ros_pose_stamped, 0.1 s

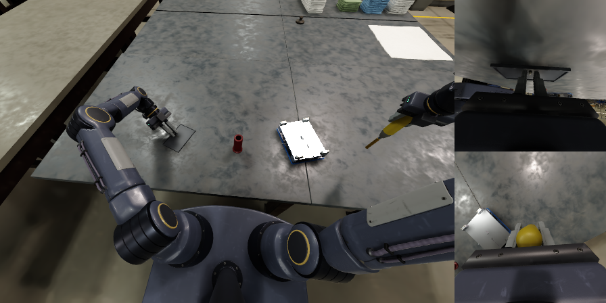R 466 -518 271, 38 -17 -91, -40 -92 0, 34. L 515 326 19, -30 -64 -71, 90 -43 0, 13. Base. Camera 40 7 692, 51 5 -86, 11 -99 0
right_pose: {position: {x: 0.4659, y: -0.5184, z: 0.2714}, orientation: {x: 0.956, y: -0.200, z: 0.209, w: 0.043}}
right_gripper: {position: 0.0341}
left_pose: {position: {x: 0.5150, y: 0.3264, z: 0.0190}, orientation: {x: 0.781, y: 0.494, z: -0.323, w: 0.206}}
left_gripper: {position: 0.0132}
base: {forward: 0.0000, left: 0.0000, turn_left: 0.000}

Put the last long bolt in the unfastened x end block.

right_pose: {position: {x: 0.4656, y: -0.5184, z: 0.2725}, orientation: {x: 0.956, y: -0.200, z: 0.209, w: 0.042}}
right_gripper: {position: 0.0004}
left_pose: {position: {x: 0.5147, y: 0.3272, z: 0.0179}, orientation: {x: 0.781, y: 0.494, z: -0.323, w: 0.206}}
left_gripper: {position: 0.0002}
base: {forward: 0.0000, left: 0.0002, turn_left: 0.000}
